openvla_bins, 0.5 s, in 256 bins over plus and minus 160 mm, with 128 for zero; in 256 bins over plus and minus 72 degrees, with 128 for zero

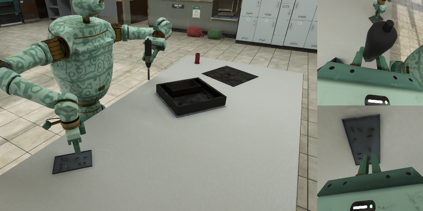R -329 180 889, 1 87 50, -40 -45 79, 10. L -54 -239 1123, -38 89 -26, -87 -25 43, 35. Base. Camera 1407, 0 -87 -50

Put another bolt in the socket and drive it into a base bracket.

129 147 139 127 145 138 23 128 128 128 128 128 128 0 128 128 128
